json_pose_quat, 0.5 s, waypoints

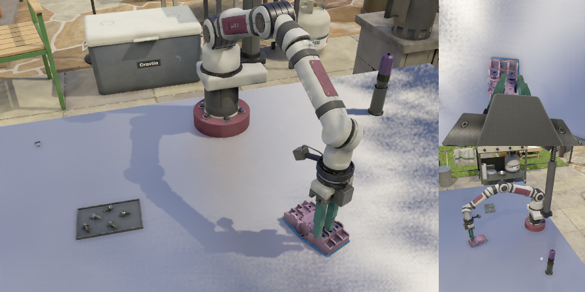R 523 75 51, 0 -1 -100, 36 -93 1, 24. Camera 1089 -298 744, -78 21 -59, 27 96 -1
{"arm": {"position": [0.523, 0.075, 0.051], "rotation": [0.003, 0.983, 0.183, -0.003], "gripper": 0.024}}

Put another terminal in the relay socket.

{"arm": {"position": [0.498, 0.095, 0.072], "rotation": [0.037, 0.984, 0.176, -0.001]}}
